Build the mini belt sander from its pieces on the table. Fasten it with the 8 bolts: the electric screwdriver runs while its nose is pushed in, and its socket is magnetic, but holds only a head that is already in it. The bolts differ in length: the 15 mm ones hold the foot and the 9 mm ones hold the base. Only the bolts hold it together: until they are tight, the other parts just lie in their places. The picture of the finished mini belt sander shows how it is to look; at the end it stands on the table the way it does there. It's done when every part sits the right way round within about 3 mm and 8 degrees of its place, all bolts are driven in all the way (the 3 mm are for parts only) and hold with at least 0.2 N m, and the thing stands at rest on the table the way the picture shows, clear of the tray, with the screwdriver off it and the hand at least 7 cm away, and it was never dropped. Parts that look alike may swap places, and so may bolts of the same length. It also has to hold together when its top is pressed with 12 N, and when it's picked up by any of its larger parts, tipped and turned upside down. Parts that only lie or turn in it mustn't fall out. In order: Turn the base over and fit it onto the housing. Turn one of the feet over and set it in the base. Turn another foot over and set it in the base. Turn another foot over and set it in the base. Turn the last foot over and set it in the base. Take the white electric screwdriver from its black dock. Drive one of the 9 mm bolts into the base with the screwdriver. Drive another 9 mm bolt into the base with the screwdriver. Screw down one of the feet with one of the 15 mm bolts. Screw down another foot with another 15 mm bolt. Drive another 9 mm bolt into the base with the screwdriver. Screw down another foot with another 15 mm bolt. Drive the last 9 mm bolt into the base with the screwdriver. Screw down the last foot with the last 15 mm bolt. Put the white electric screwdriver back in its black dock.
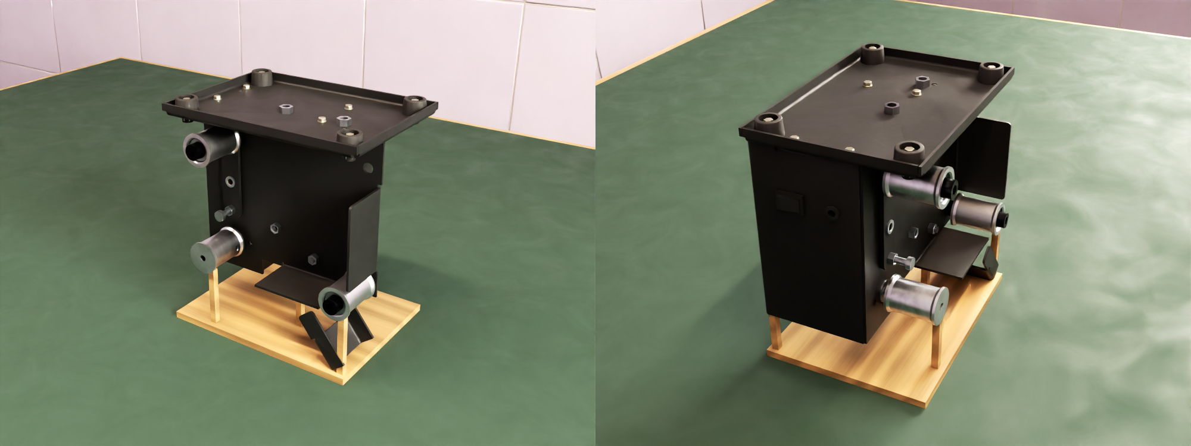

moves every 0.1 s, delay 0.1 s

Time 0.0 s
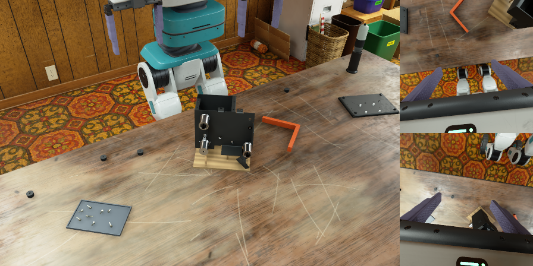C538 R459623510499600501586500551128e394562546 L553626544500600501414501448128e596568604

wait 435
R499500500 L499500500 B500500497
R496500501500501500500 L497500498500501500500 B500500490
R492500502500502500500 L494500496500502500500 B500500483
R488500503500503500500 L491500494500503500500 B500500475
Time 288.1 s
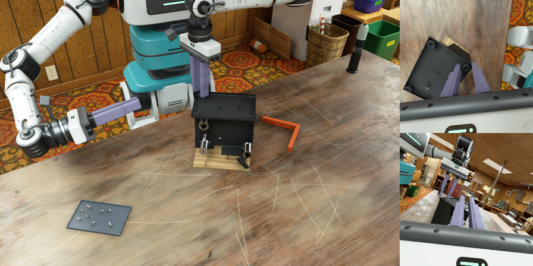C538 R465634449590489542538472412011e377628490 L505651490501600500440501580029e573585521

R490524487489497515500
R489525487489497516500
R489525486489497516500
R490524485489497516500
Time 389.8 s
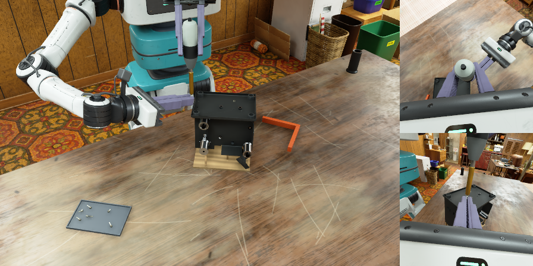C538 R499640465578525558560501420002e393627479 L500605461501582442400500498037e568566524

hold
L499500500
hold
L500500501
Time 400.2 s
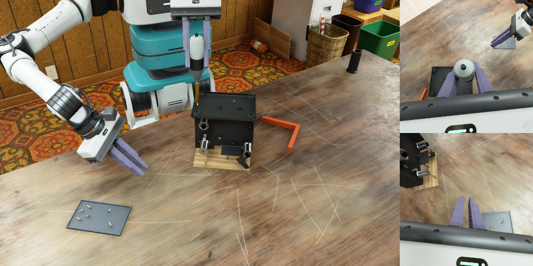C538 R465674426551586504459529414012e382612480 L503619470502582442400500497037e575571526

R481517484502513513500
R481517484502513513500
R481516483502513514500
R482515483503513514500
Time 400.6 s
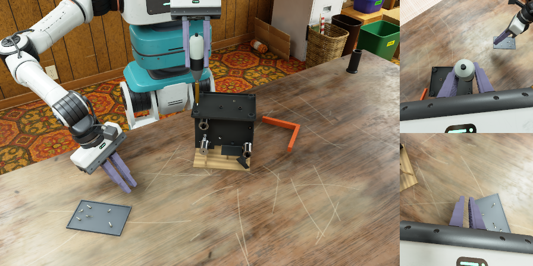C538 R458681420536593499440522424012e386612478 L503619470502582442400500497037e575571526

R483515484503513514500 L500499500
R483517485502513514500
R484517486501512512500
R485518488502511511500
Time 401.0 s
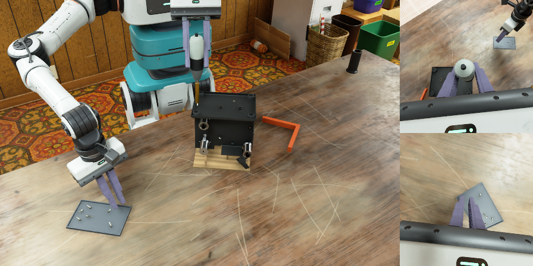C538 R450688413515599498422511438012e395612473 L503619470502582442400500497037e575571526

R489517490501508509500
R493514493500505506500
R496510497500503503500
R498507499
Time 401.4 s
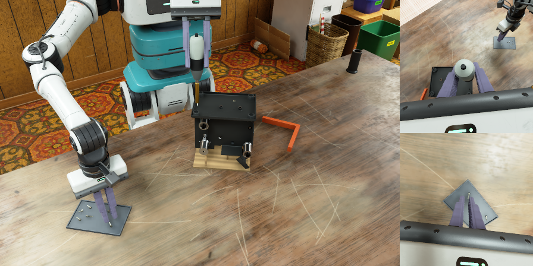C538 R445696408501600499414501449012e405614470 L503619470502582442400500497037e575571526

R499504500
hold
hold
hold
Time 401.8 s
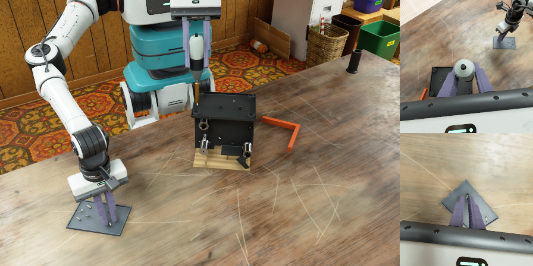C538 R445697408501600499413500450012e405614470 L503619470502582442400500497037e575571526

hold
hold
hold
hold
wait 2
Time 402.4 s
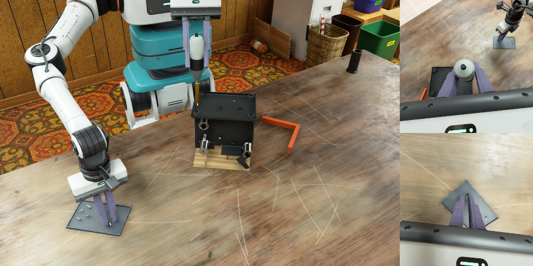C538 R445697408501600499414500450012e405614470 L503619470502582442400500497037e575571526

hold
hold
hold
hold
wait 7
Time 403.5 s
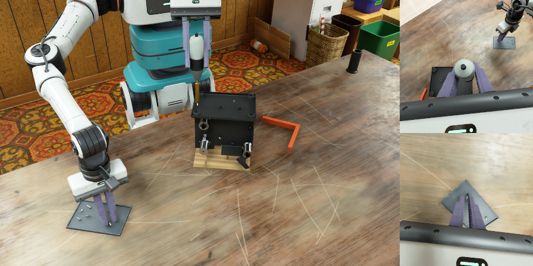C538 R445697408501600499414500450012e405614470 L503619470502582442400500497037e575571526

hold
hold
hold
hold
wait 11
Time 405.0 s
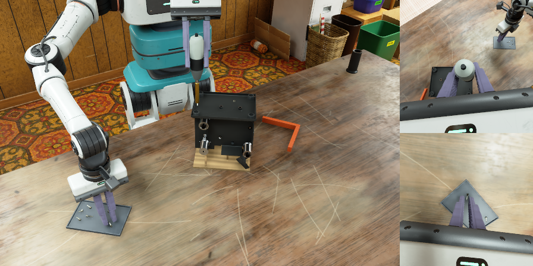C538 R445697408501600499414500450012e405614470 L503619470502582442400500497037e575571526

hold
hold
hold
hold
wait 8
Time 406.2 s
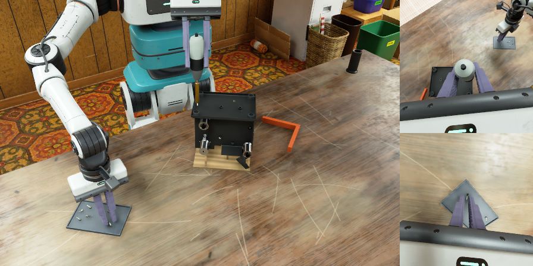C538 R445697408501600499414500450012e405614470 L503619470502582442400500497037e575571526

hold
hold
hold
hold
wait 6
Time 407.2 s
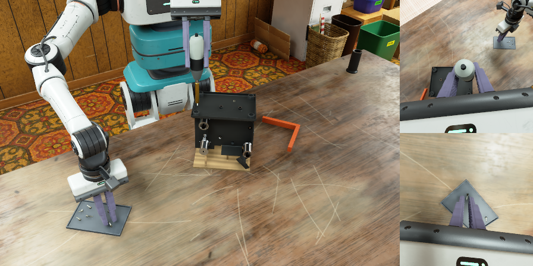C538 R445697408501600499414500450012e405614470 L503619470502582442400500497037e575571526

hold
hold
hold
hold
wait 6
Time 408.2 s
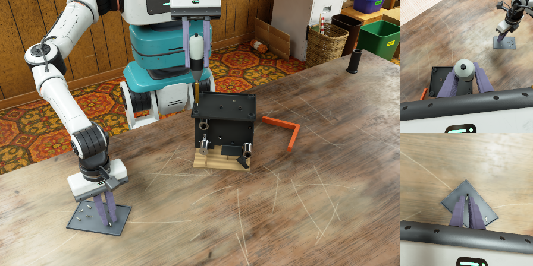C538 R445697408501600499414500450012e405614470 L503619470502582442400500497037e575571526

R500501499 L500501500
L500503500
R501502500
R500503500 L499501501
R500504500 L499501501
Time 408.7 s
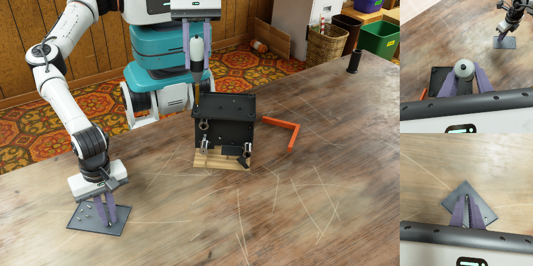C538 R445698408501600499414500450012e406615470 L503620470502581442400500497037e575572526

R500504500
L500500500
R500501499500500500488 L500500500
R500501499 L500500500
